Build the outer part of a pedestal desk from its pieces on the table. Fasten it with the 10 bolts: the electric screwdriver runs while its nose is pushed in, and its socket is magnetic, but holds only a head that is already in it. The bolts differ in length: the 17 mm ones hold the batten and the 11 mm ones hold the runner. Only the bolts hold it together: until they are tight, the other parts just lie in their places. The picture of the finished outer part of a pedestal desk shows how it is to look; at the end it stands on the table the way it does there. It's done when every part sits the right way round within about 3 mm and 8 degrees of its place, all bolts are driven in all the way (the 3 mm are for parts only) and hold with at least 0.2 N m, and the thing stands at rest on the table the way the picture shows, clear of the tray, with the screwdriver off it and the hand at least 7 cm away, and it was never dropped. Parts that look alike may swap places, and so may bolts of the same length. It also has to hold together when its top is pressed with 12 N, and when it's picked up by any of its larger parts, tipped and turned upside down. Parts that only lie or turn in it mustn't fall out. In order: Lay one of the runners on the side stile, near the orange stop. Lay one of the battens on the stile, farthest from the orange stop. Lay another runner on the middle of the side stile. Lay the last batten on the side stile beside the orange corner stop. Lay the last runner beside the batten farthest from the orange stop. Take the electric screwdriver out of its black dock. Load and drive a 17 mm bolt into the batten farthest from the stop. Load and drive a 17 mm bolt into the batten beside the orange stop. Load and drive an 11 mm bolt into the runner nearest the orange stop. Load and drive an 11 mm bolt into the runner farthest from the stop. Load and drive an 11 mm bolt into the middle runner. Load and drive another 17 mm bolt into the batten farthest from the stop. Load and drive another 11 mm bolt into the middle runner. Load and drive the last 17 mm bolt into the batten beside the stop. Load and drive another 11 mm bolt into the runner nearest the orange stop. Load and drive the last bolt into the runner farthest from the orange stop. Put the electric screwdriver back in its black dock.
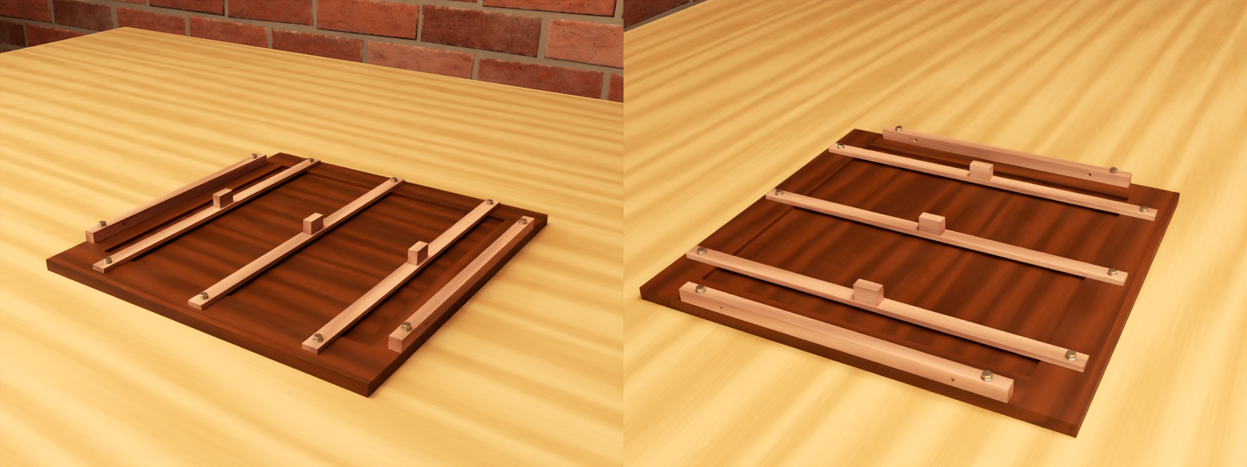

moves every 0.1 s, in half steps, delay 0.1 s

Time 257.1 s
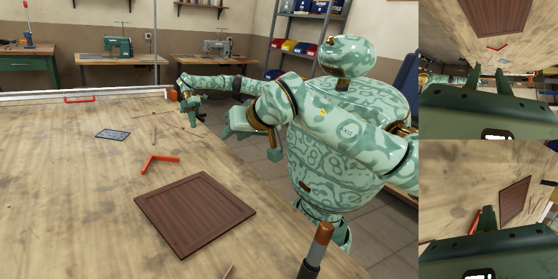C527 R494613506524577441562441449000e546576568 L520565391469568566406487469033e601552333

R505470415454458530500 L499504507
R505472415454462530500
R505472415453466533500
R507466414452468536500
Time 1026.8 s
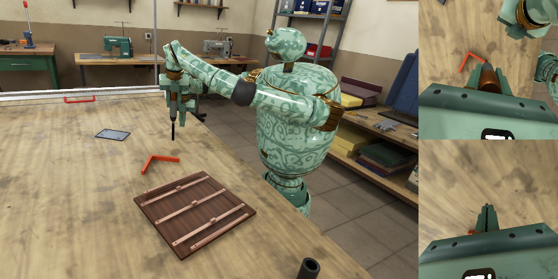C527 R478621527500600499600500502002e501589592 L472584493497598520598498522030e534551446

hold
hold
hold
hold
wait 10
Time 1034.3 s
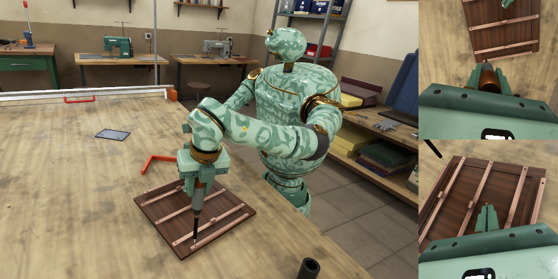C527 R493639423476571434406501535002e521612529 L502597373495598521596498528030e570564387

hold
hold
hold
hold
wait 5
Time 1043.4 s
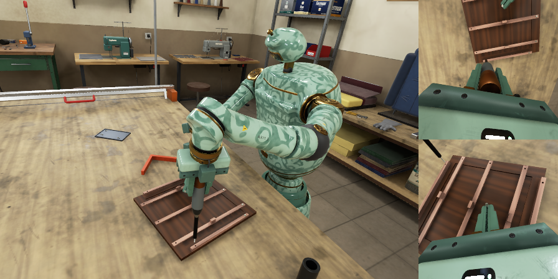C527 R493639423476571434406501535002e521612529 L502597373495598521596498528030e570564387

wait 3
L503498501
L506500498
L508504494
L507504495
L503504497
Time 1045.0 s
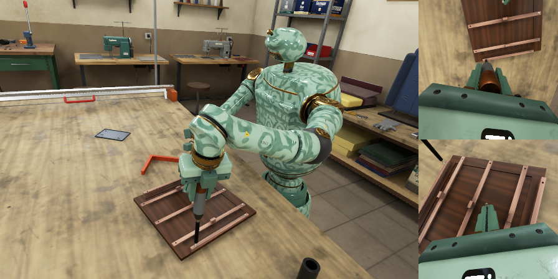C527 R493639423476571434406501535002e521612529 L503599372495598521596499528030e571566386

L502504504
L502504504
L501502502
L503502501
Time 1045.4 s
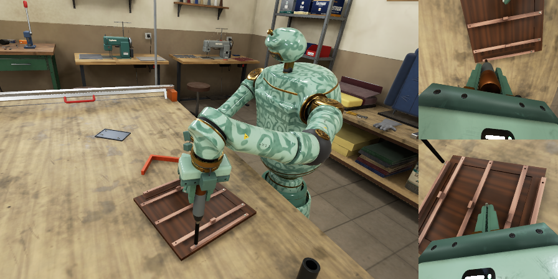C527 R493639423476571434406501535002e521612529 L503601372495598521596499528030e571567386

L501496502
hold
hold
hold
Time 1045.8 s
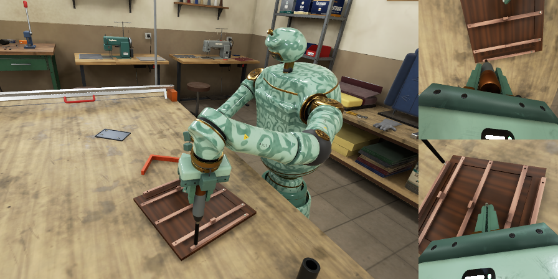C527 R493639423476571434406501535002e521612529 L503601372495598521596498528030e571567386

hold
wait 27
L503498501
L502500506
hold
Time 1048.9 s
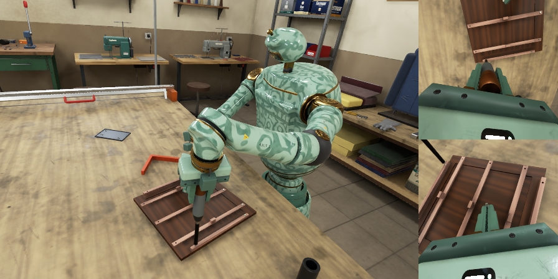C527 R493639423476571434406501535002e521612529 L503601372495598521596499528030e571567386

L502502499
L500502496
L499502494
L501500493
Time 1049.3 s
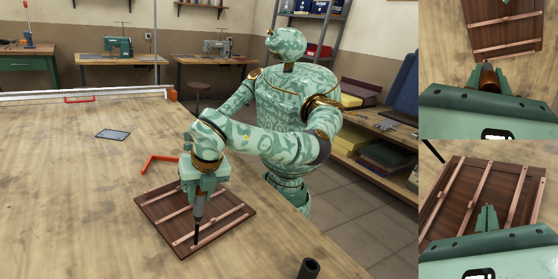C527 R493639423476571434406501535002e521612529 L503601372495598521596498528030e571567386

L501500493
L503500497
L506500499
L505500502
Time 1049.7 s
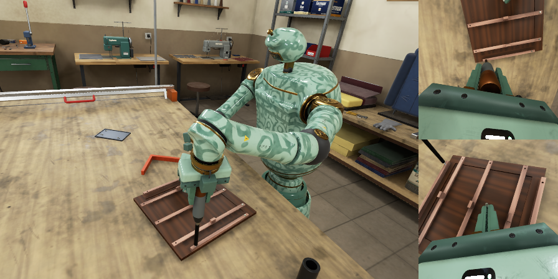C527 R493639423476571434406501535002e521612529 L503601371495597522596498528030e571567386

L502500504497500499500
L496500506
L495502504
L495500504
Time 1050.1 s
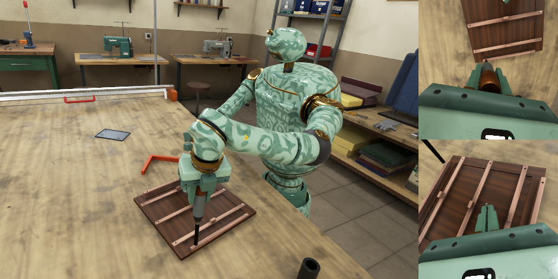C527 R493639423476571434406501535002e521612529 L503601372496598521596498528030e571567386

L495500504
L496500502
L498500494
L500500496
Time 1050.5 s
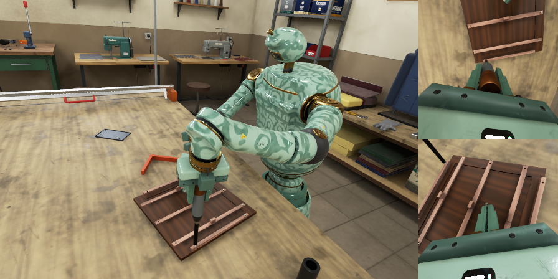C527 R493639423476571434406501535002e521612529 L503602372496598520596498528030e570567386

L504498500
L508500503
L508500503
L505498502
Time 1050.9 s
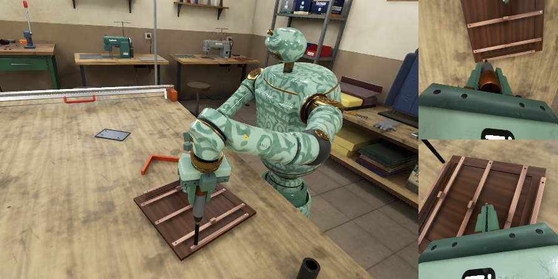C527 R493639423476571434406501535002e521612529 L503601372495598520596499528030e571567386

L506500504
L503500503
L499500498
L497500497
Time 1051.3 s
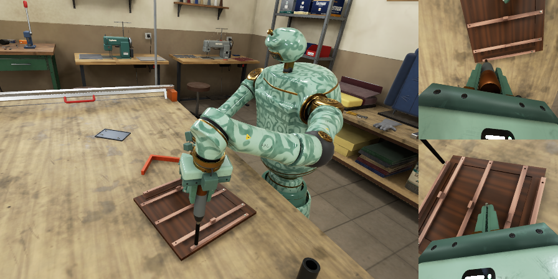C527 R493639423476571434406501535002e521612529 L504601372494598520596500528030e573567385

hold
hold
hold
hold
Le494514502
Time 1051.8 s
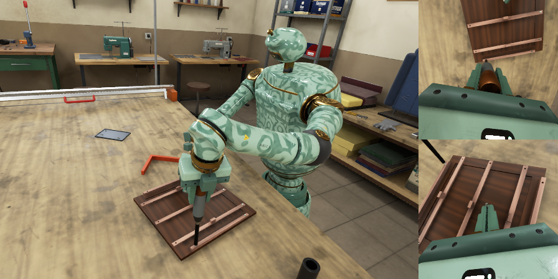C527 R493639423476571434406501535002e521612529 L503601372495598521596499528030e571567386

hold
hold
hold
hold
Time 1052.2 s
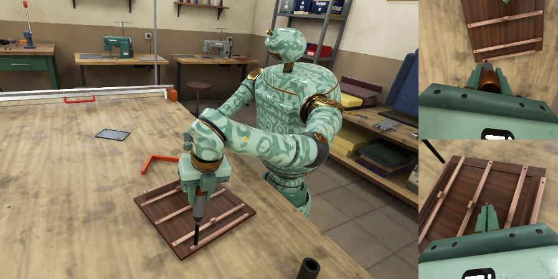C527 R493639423476571434406501535002e521612529 L503601372495598521596499528030e571569386

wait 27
L500502500
L500504500
L500506500
hold
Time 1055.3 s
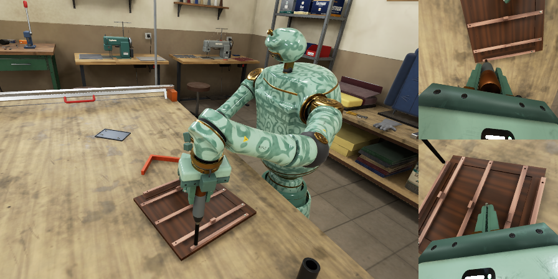C527 R493639423476571434406501535002e521612529 L503602372495598521596499528030e571569386

hold
hold
hold
hold
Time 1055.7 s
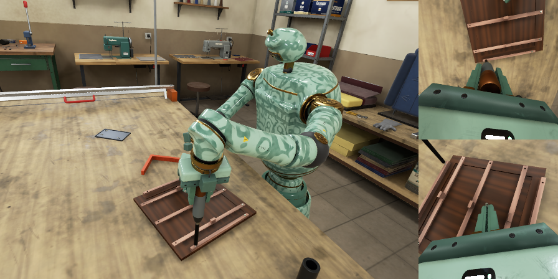C527 R493639423476571434406501535002e521612529 L503602372495598521596499528030e571569386

hold
R503498501502500499500 L501504502
R509498505506500498500 L501506502
R516496513513500495500
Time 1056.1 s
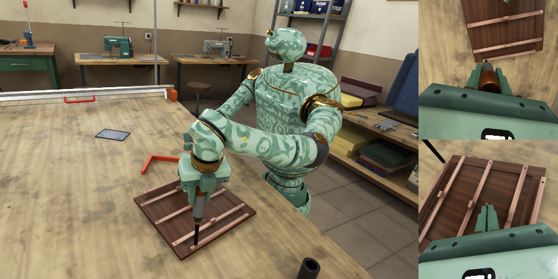C527 R493639423476572435406501535002e521612529 L503602372495598520596499528030e571569386

R530496524523500492500
R540498533530500489500
R541500535534500488500 L502506499
R539504531531500487500
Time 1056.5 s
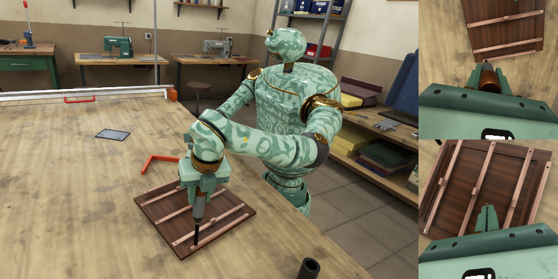C527 R500638429481583448407501536002e521611527 L503602372495598520596499528030e571569386

R536512528529500487500
R525518524523500492500
R515522515512498497500 L500506500
R509522507
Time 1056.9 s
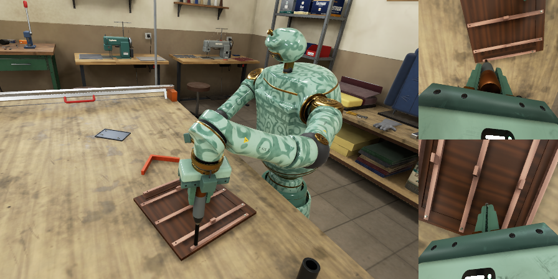C527 R507641434487592464406500535002e522608524 L503602372495598521596499528030e571569386

R503516503502500499500
R502510499
hold
L500506500
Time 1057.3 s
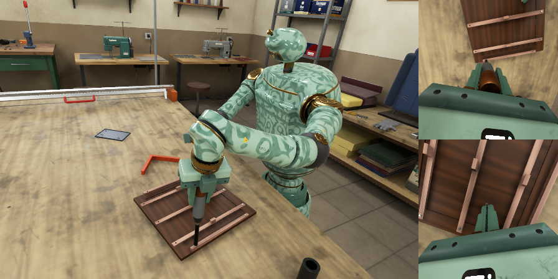C527 R507644435487593465406500535002e523610524 L503602372495598520596499528030e571569386

hold
L500506500
hold
hold
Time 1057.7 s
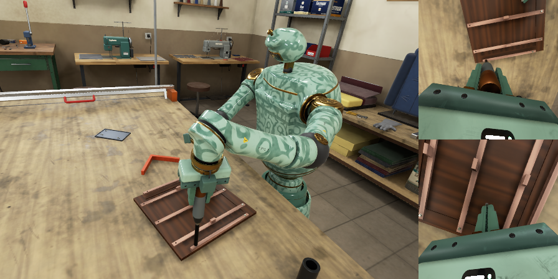C527 R507644435487593465406500535002e523610524 L503603372495598520596499528030e571569386

R500506500 L500506500
R500508500
R500510500
R500512500
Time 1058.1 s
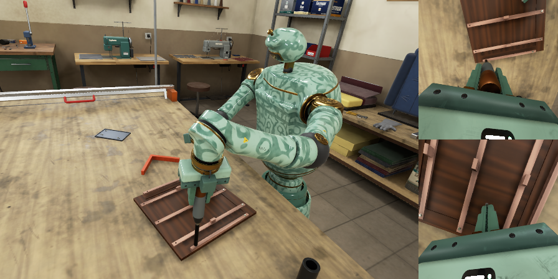C527 R507644435487593465406500535002e523610524 L503603372495598520596499528030e571569386

L500508500
hold
hold
hold
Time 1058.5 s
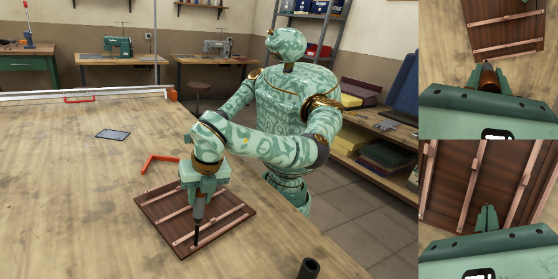C527 R507644435487593465406500535002e523610524 L503603372495598520596499528030e571570386

L499506498
hold
hold
hold
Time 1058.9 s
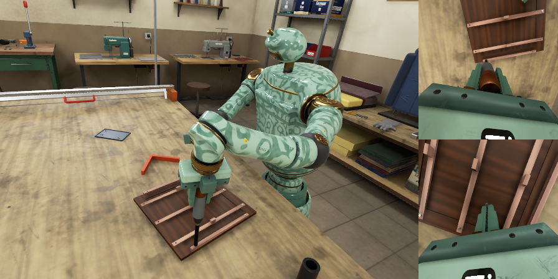C527 R507644435487593465406500535002e523610524 L503603372495598520596499528030e571570386

L500506500
hold
hold
L499508498
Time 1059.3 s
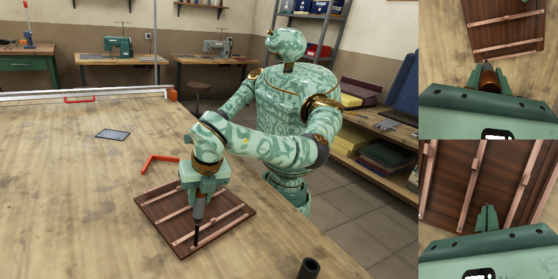C527 R507644435487593465406500535002e523610524 L503603372495598520596499528030e571570386

hold
hold
L500506500
hold
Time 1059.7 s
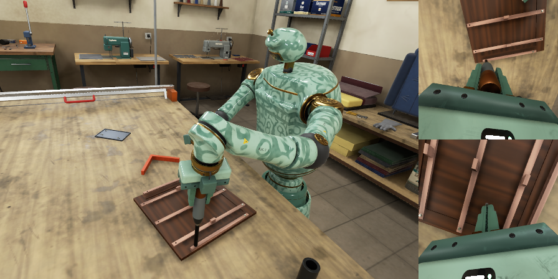C527 R507644435487593465406500535002e523610524 L503603372495598520596499528030e571570386

hold
hold
L500508500
hold
